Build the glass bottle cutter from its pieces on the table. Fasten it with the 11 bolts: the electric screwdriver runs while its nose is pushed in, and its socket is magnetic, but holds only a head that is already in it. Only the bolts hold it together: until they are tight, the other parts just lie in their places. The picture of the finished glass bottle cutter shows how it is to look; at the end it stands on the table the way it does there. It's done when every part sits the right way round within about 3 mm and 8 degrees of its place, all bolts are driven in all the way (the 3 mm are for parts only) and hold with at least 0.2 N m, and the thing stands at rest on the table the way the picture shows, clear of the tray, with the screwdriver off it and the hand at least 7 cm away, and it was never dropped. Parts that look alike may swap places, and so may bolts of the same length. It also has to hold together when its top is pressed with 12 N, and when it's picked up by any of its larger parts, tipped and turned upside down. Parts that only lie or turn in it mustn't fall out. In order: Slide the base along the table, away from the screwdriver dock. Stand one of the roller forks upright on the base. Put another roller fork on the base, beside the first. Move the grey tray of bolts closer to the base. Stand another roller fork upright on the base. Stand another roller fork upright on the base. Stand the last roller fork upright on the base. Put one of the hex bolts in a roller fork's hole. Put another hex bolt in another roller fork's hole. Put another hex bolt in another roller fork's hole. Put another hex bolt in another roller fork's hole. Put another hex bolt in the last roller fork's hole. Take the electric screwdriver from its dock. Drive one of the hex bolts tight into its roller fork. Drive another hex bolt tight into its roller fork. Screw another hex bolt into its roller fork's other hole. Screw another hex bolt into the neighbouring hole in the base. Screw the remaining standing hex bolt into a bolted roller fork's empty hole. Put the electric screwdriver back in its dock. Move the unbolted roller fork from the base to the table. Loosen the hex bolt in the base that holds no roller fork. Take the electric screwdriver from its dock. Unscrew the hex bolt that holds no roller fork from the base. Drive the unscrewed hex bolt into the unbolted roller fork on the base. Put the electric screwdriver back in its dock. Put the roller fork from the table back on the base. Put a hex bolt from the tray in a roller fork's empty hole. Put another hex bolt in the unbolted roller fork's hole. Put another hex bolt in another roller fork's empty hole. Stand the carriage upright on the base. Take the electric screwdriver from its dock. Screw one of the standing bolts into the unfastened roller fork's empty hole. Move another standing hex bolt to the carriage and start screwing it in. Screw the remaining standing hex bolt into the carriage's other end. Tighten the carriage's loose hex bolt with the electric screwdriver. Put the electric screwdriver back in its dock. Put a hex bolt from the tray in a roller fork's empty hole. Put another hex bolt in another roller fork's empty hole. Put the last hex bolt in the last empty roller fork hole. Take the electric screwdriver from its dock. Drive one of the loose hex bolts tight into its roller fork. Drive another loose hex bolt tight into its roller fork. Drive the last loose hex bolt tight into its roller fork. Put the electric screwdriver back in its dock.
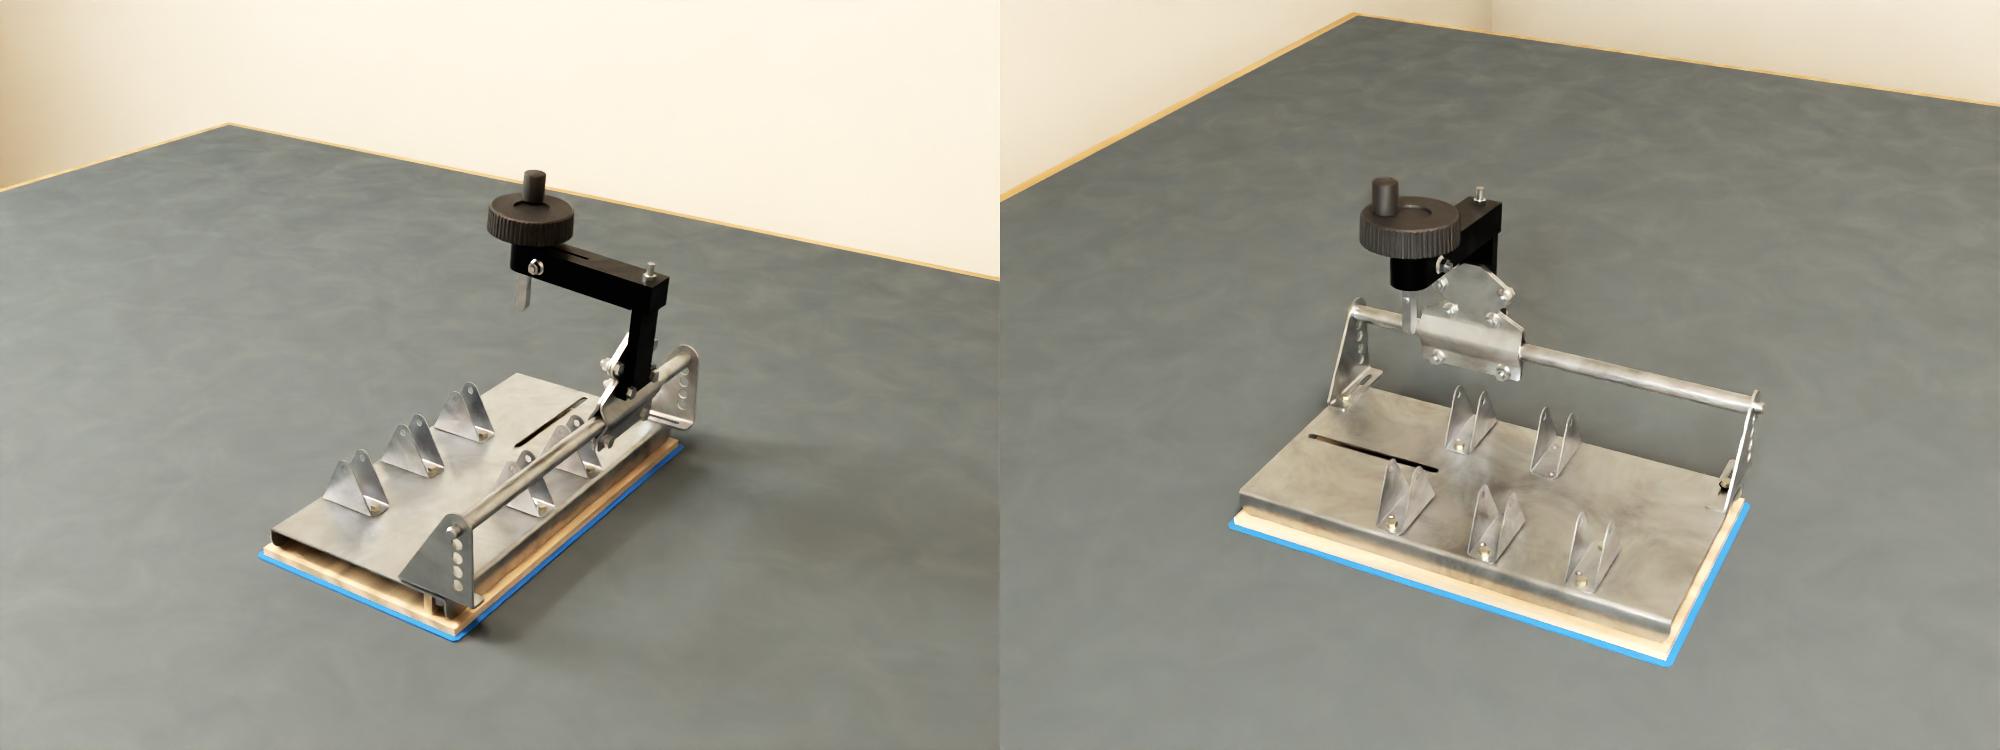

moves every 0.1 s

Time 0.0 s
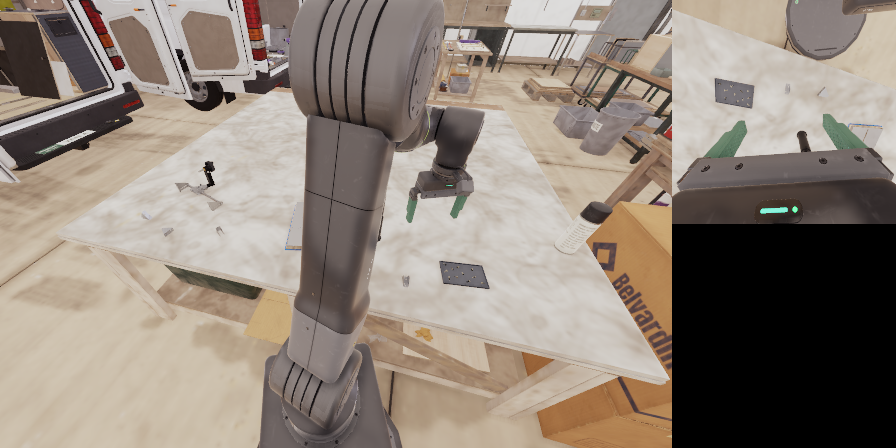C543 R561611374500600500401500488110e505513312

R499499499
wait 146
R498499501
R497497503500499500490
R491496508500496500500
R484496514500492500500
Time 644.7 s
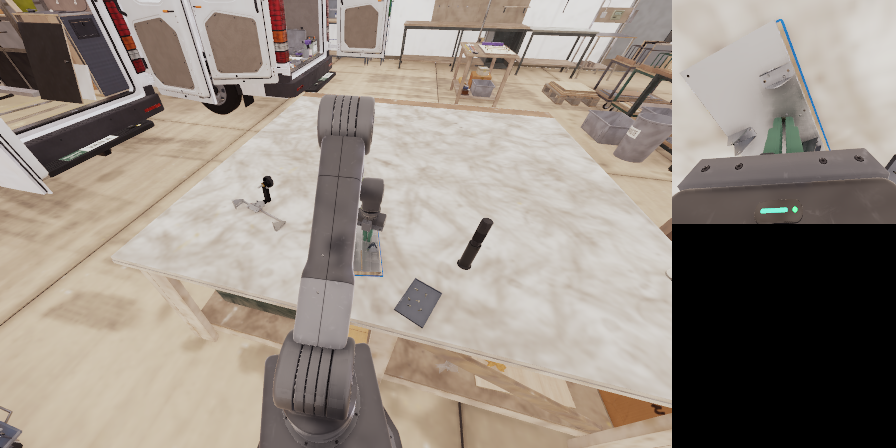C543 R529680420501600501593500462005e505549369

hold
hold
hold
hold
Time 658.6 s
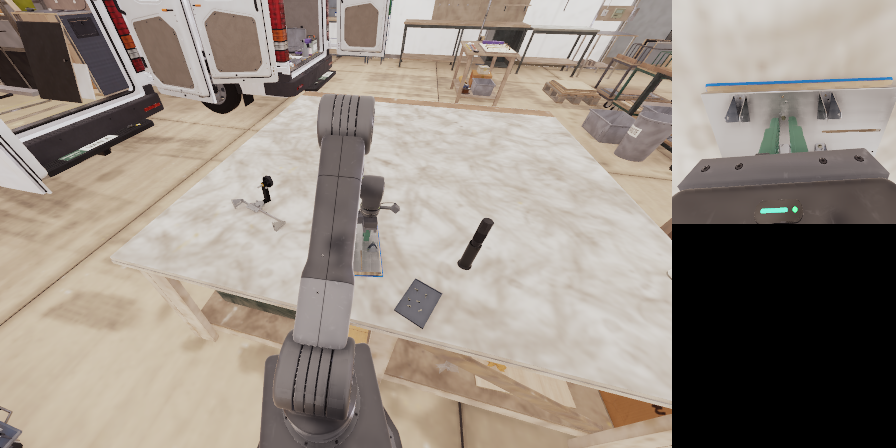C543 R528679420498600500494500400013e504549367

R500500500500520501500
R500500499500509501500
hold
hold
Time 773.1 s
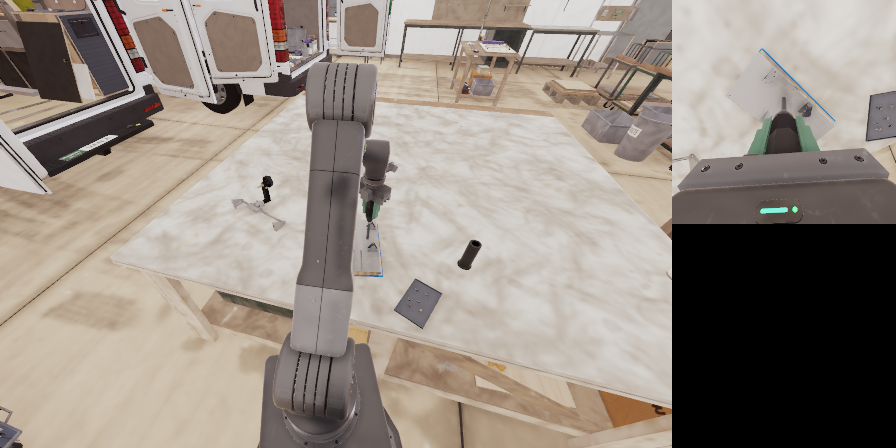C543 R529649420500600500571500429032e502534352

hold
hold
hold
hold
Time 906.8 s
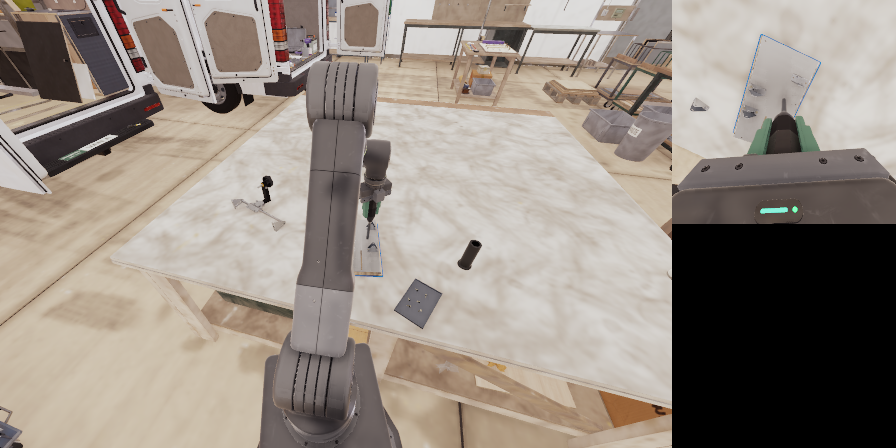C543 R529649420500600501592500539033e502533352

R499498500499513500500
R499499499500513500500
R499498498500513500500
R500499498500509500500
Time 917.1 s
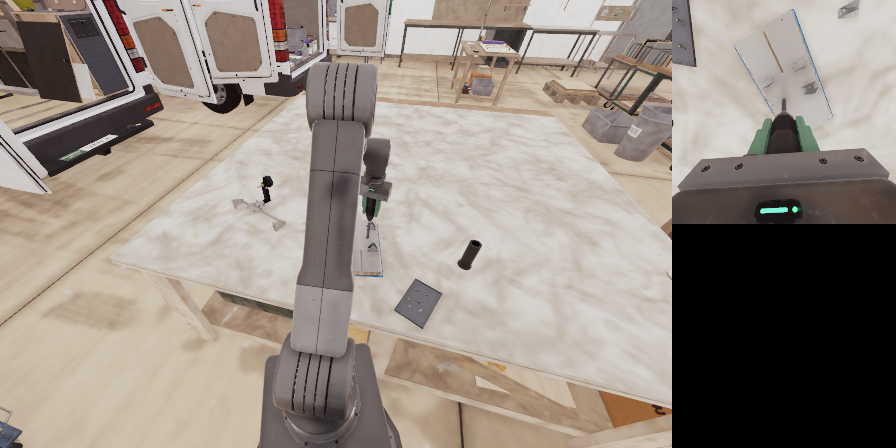C543 R529648420500600499414500551033e502534352

R500497499500559500500
R499498499500559500500
R499498499500559500500
R499498499500559500500
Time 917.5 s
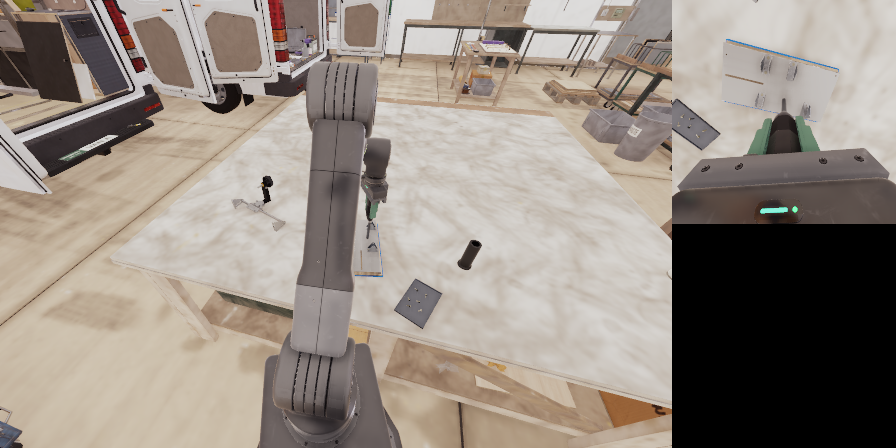C543 R529648420499600499473500596033e502533352

R500498500500559500500
R500499500500559499500
R500499500500559499500
R499498499500559500500
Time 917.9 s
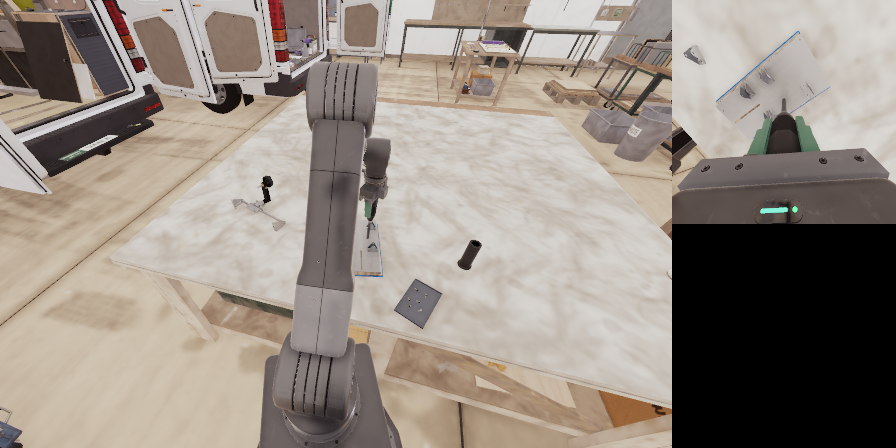C543 R529648420500600500565500576033e502534352

R500498499501559500500
R501498499500550499500
R500499499500528500500
R499500499500509500500
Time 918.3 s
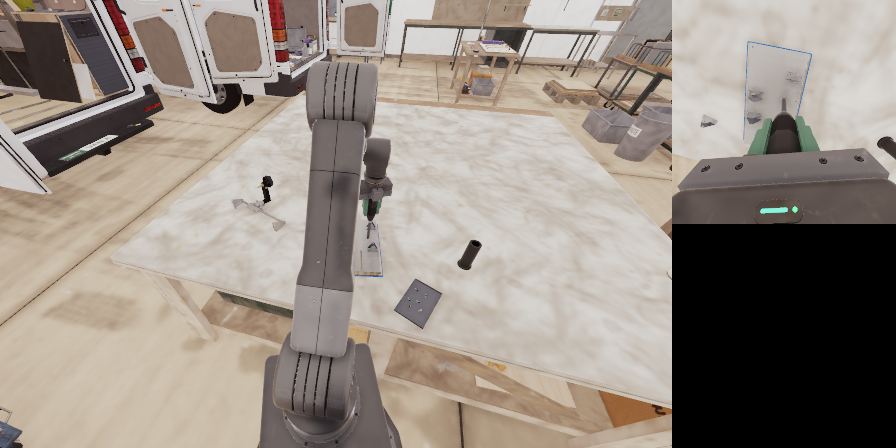C543 R530648420500600501598500519033e502533352

R499500498
R499500498
R499500499
hold
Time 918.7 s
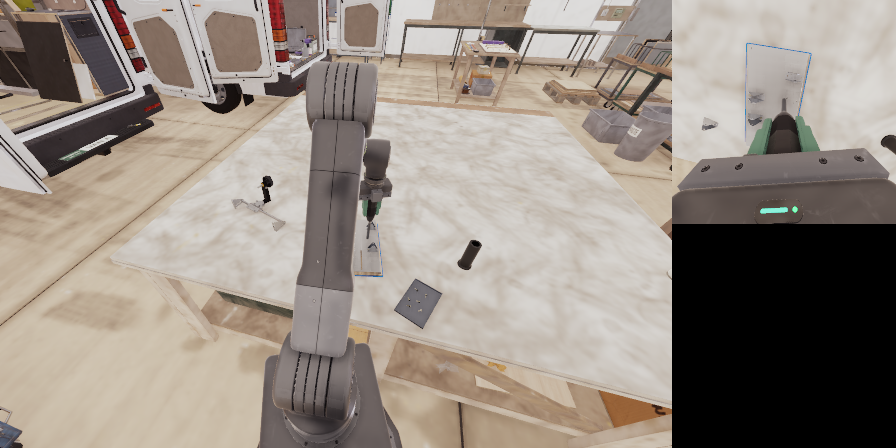C543 R530649420500600501598500518033e502534352

R498499499
hold
R499498498
hold
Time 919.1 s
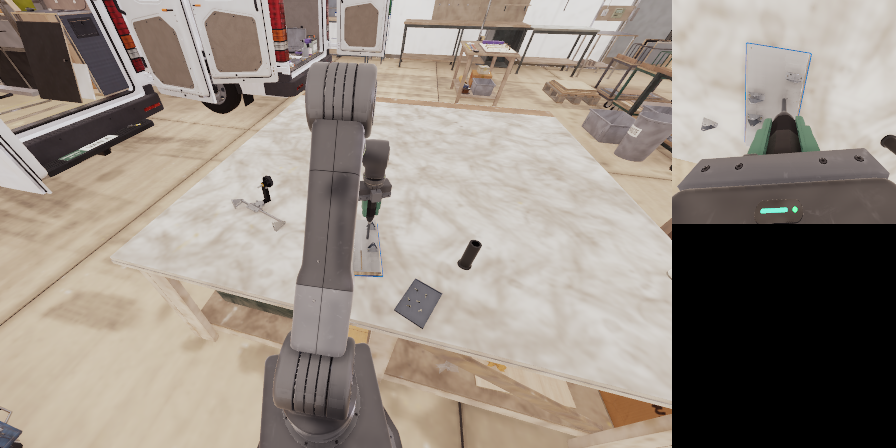C543 R529649420501600501598499518033e502534352

hold
hold
hold
hold
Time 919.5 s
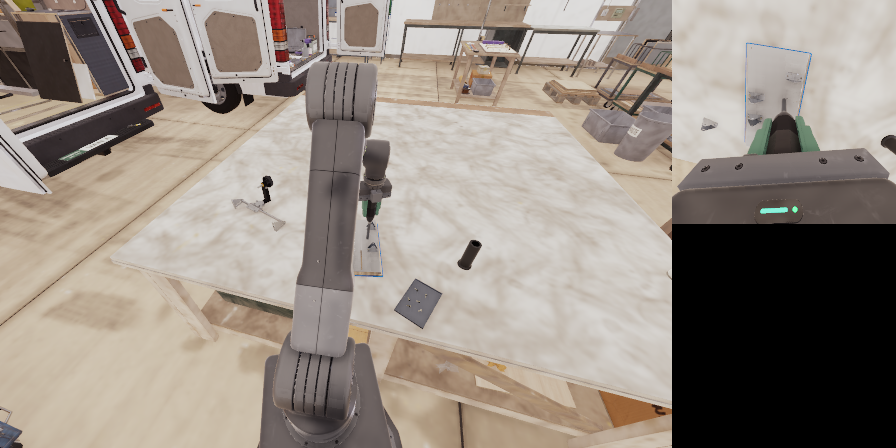C543 R529649420500600501598499518033e502533352

hold
hold
hold
hold
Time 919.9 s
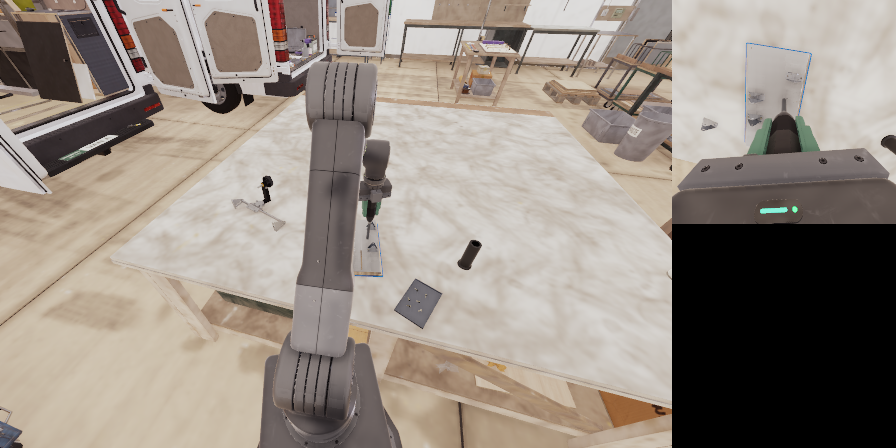C543 R529649420500600501598499518033e502533352

hold
hold
hold
hold
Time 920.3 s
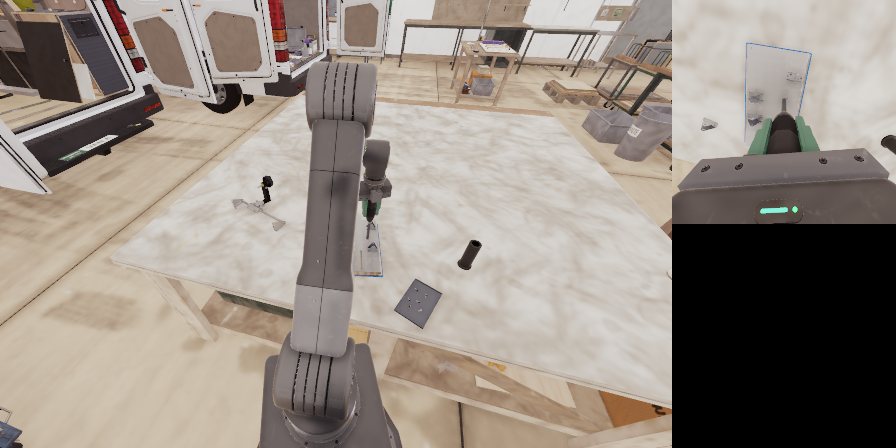C543 R529649420500600501598499518033e502533352

hold
R499498499499499500500
R499498499499481500500
R499498498499458501500
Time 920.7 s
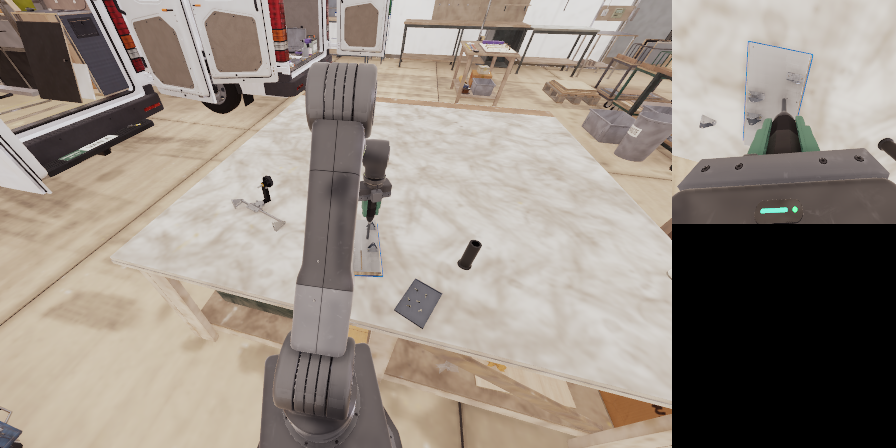C543 R529649420501600501596499528033e502534352

R499499498500444501500
R499499498500441500500
R499499498499441500500
R499498498499441500500
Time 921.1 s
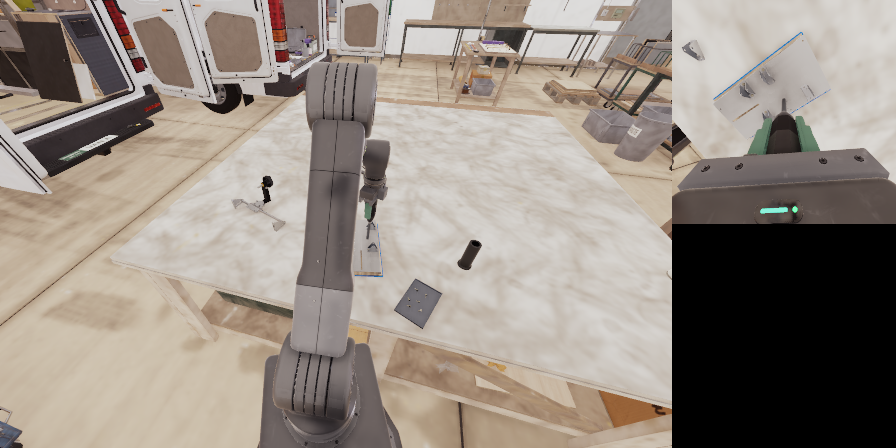C543 R529649420500600501543499590033e502534352

R500499498499441500500
R500499499499441500500
R500499499499441500500
R501499499499441500500
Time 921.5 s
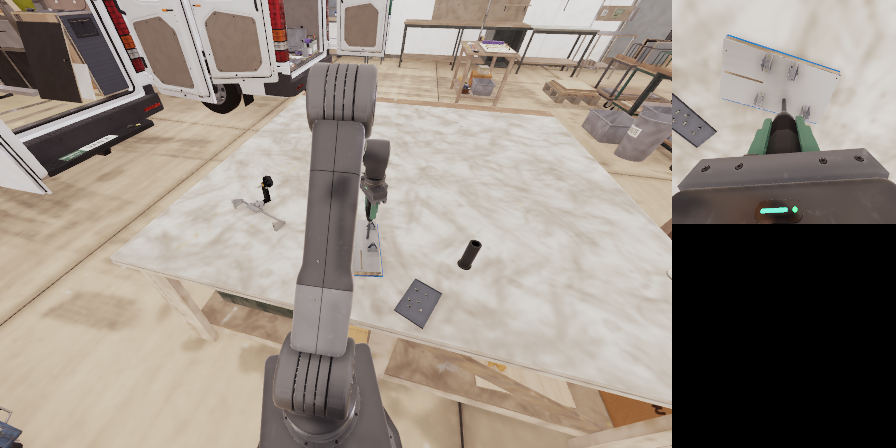C543 R529649420500600500458500591033e502534352

R501499498499441500500
R501499499499441500500
R501499499500441499500
R500499499500441499500
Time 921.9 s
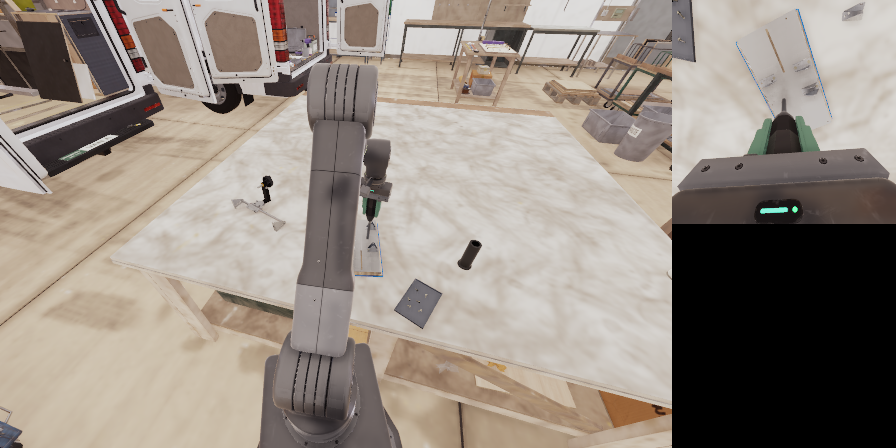C543 R530649420500600499404500527033e502534353

R500499499500441499500
R500499499500440499500
R500499499500440499500
R500499500500441499500
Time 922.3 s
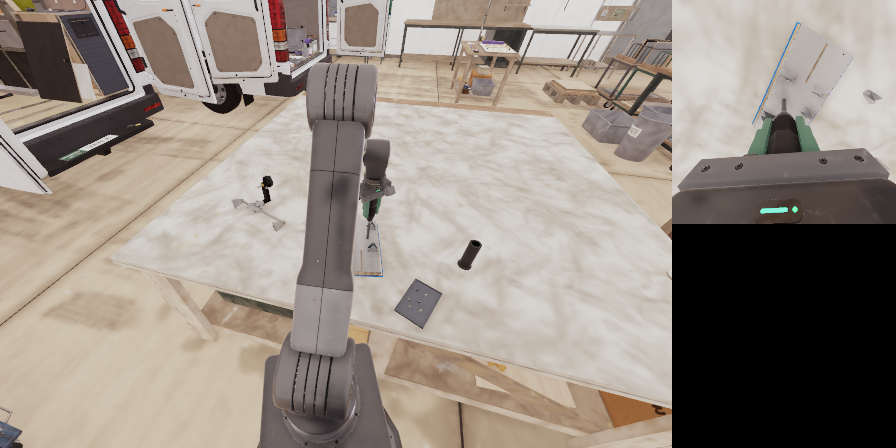C543 R530649420501600499418500443033e502534352

R500499500500441499500
R500499500500441499500
R500499500501441500500
R500499500501441500500
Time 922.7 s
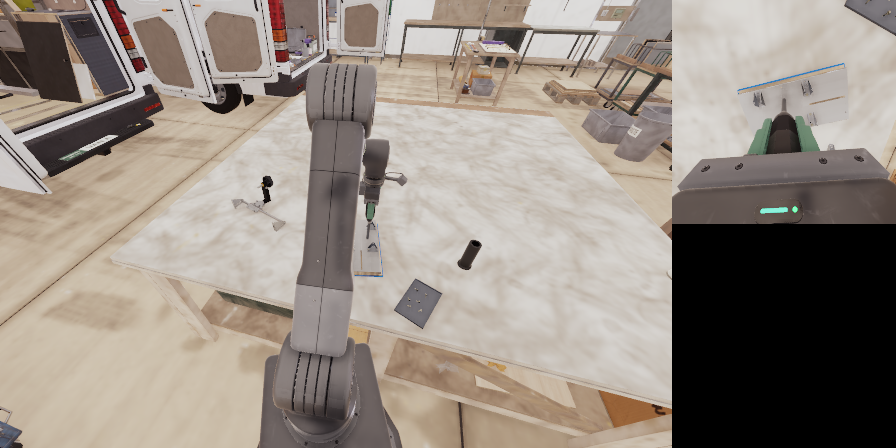C543 R530649420501600500491500400033e502534353

R500499500501441500500
R499498499501442499500
R499497499501460500500
R499496499
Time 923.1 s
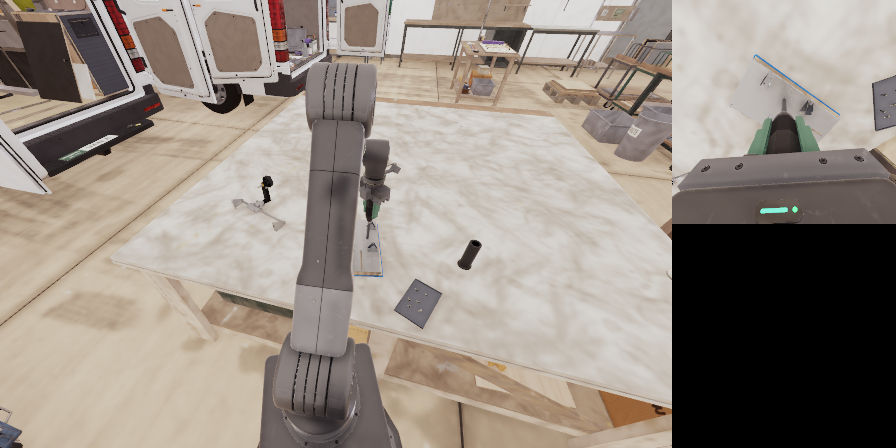C543 R530649420501600500562500422033e502534352

R499495499500497500500
R499494499500501500500
R499495499500520500500
R500498499500543500500
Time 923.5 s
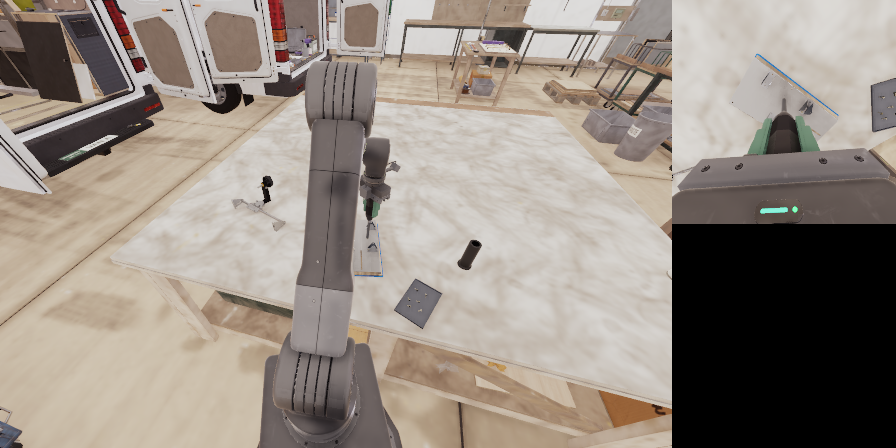C543 R530648420501600500556500417033e502533352

R500499499500556499500
R500499499500559499500
R500498499501559500500
R500498498501558500500
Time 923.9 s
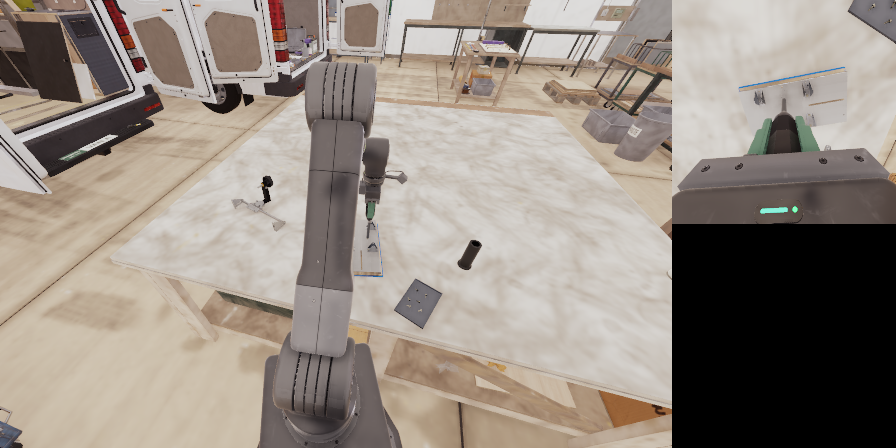C543 R530648420501600500475500403033e501533352

R500499498500559500500
R499499499500559500500
R499498499500559500500
R499497499500559500500
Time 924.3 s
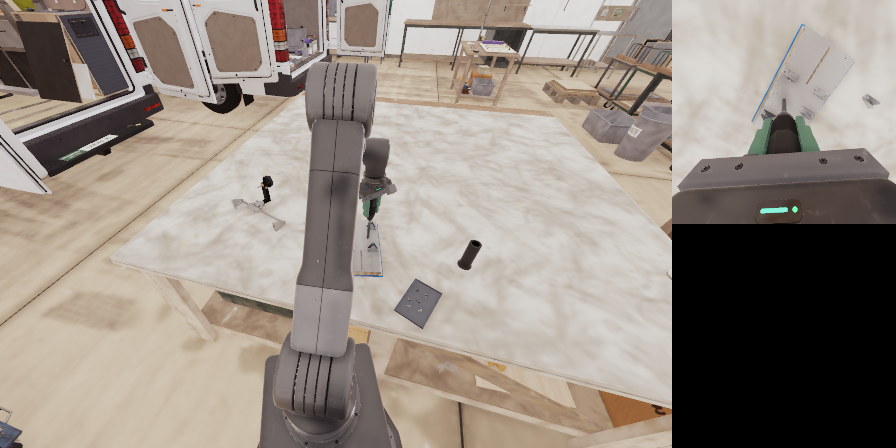C543 R530648420501600499410501457033e501534352

R499498499500559500500
R499498498500559500500
R499498498500559500500
R500498499500559500500
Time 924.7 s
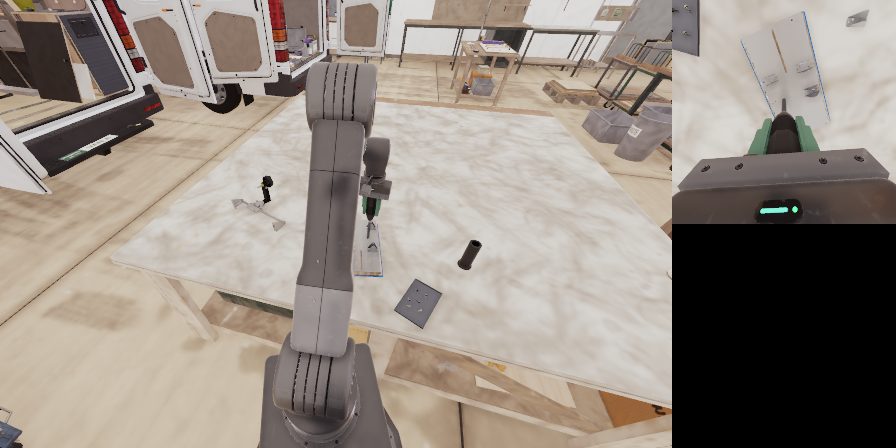C543 R530648420500600499409501541033e502534352

R499498499500559500500
R499498499501559500500
R499498499501559499500
R499499499500559500500
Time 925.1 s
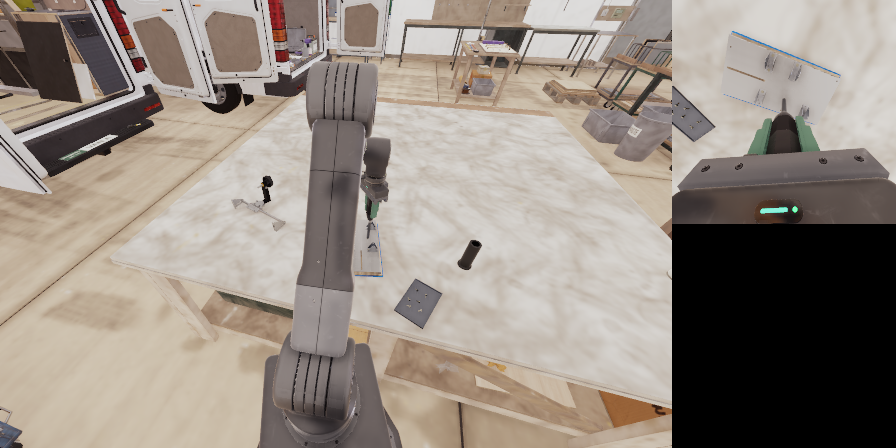C543 R530648420500600499473501596033e502533352

R499499499500559500500
R499498499500559500500
R499498499500559500500
R499498500501559499500
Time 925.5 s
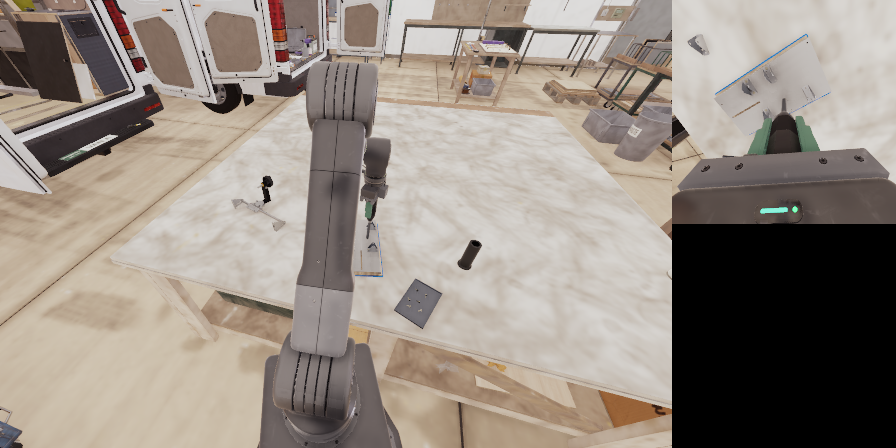C543 R529648420499600500547501588033e502533352

R500499500501559499500
R499498500500558500500
R500499499500540500500
R500500500500517500500
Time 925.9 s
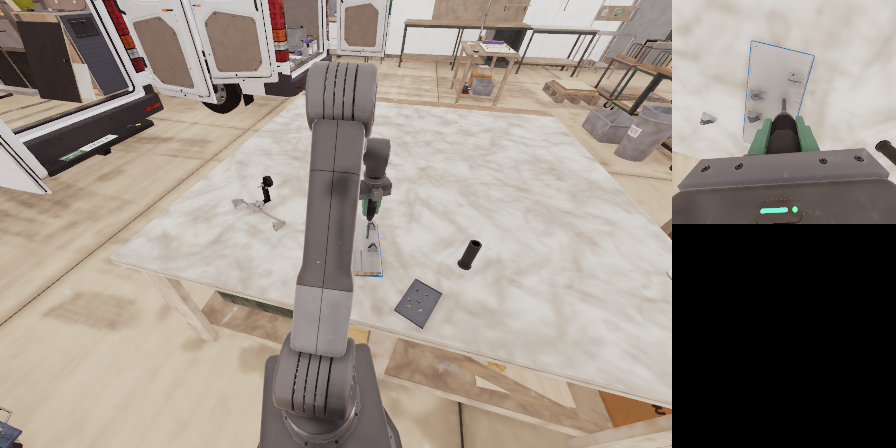C543 R529648420500600500597500524033e502533352

hold
R499500499
R499500498
R499501498
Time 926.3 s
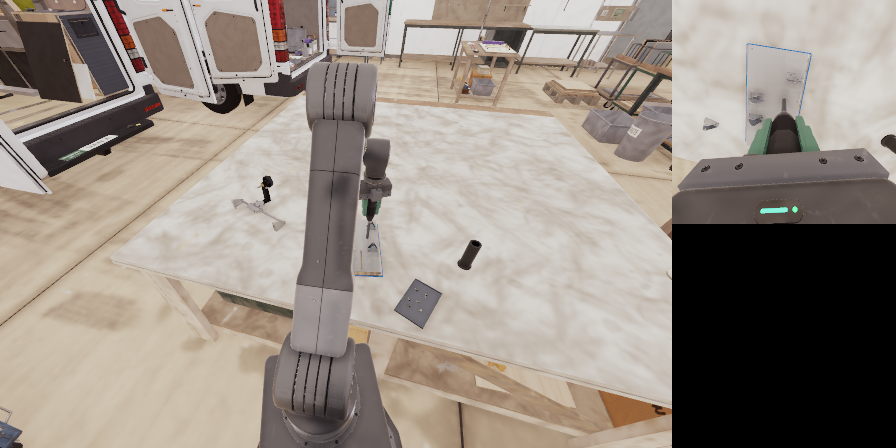C543 R529649421500600501598500518033e502534352

hold
hold
hold
hold
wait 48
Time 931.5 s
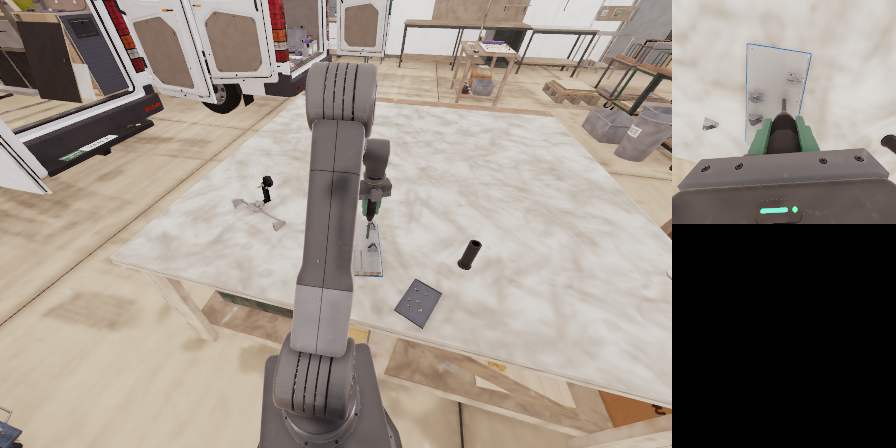C543 R529649421500600501598500518033e502534352

R499500500
R499499500500496500500
R499499500500490500500
R499499499501485500500
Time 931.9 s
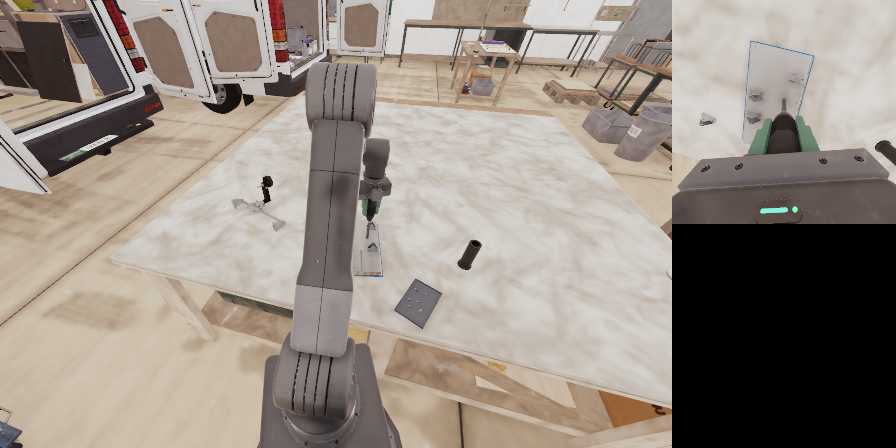C543 R529649421500600500596500527033e502534352

R499499498501484500500
R500499498500484500500
R500499499500484500500
R500499499500483500500
